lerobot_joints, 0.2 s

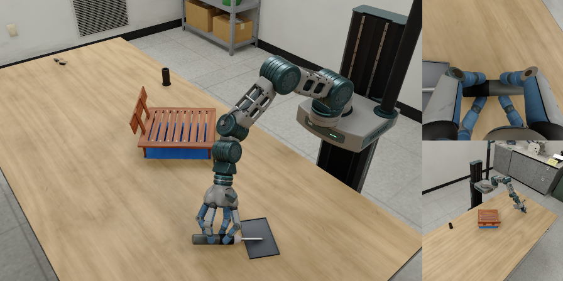R joints -22 33 56 84 -29 11 73, 787 110 811, 50 38 -78, 38 -90 -20, 42, tips 0 -31 156, 32 0 156, 0 30 156, -30 0 156. Torso joints 575. Base. Camera 1289 658 1746, -52 -60 -61, -75 66 0
{"j1.pos": -21.8, "j2.pos": 33.0, "j3.pos": 56.1, "j4.pos": 83.6, "j5.pos": -28.7, "j6.pos": 10.9, "j7.pos": 73.0, "grip.pos": 26, "thumb_x.pos": 0.0, "thumb_y.pos": -30.8, "thumb_z.pos": 156.3, "index_x.pos": 31.6, "index_y.pos": 0.0, "index_z.pos": 155.8, "middle_x.pos": 0.0, "middle_y.pos": 29.8, "middle_z.pos": 155.6, "ring_x.pos": -29.5, "ring_y.pos": 0.0, "ring_z.pos": 155.6, "t1.pos": 575.1, "forward.pos": 0.0, "left.pos": 0.0, "turn_left.pos": 0.0}

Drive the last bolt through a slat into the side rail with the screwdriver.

{"j1.pos": -22.7, "j2.pos": 34.0, "j3.pos": 54.8, "j4.pos": 86.3, "j5.pos": -28.5, "j6.pos": 9.6, "j7.pos": 72.1, "grip.pos": 16, "thumb_x.pos": -2.0, "thumb_y.pos": -3.8, "thumb_z.pos": 142.3, "index_x.pos": 5.8, "index_y.pos": -12.0, "index_z.pos": 143.6, "middle_x.pos": -12.0, "middle_y.pos": 2.7, "middle_z.pos": 141.6, "ring_x.pos": 9.5, "ring_y.pos": -10.0, "ring_z.pos": 130.6, "t1.pos": 575.2, "forward.pos": 0.0, "left.pos": 0.0, "turn_left.pos": 0.0}
